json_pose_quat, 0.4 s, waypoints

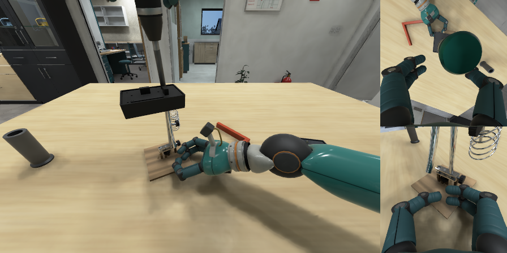R 428 33 20, 36 82 -44, 92 -40 2, 6, tips 0 -12 129, 12 11 131, -12 11 131. L 457 69 343, 0 -1 -100, -50 86 -1, 69, tips 0 44 146, 12 -43 146, -12 -43 146. Base. Head 0 35. Camera 195 0 286, 82 0 -57, 0 -100 0
{"right": {"position": [0.428, 0.033, 0.020], "rotation": [0.285, -0.707, -0.470, -0.445], "gripper": 0.006, "thumb": [0.000, -0.012, 0.129], "index": [0.012, 0.011, 0.131], "middle": [-0.012, 0.011, 0.131]}, "left": {"position": [0.457, 0.069, 0.343], "rotation": [0.002, 0.261, -0.965, 0.007], "gripper": 0.069, "thumb": [0.000, 0.044, 0.146], "index": [0.012, -0.043, 0.146], "middle": [-0.012, -0.043, 0.146]}, "base": [0.000, 0.000, 0.000], "head": [0.001, 0.613]}

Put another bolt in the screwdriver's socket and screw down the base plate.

{"right": {"position": [0.426, 0.031, 0.006], "rotation": [0.285, -0.714, -0.467, -0.436], "gripper": 0.010, "middle": [-0.012, 0.016, 0.136]}, "left": {"position": [0.439, 0.065, 0.343], "rotation": [-0.051, 0.268, -0.962, 0.022], "gripper": 0.070}, "head": [-0.001, 0.607]}
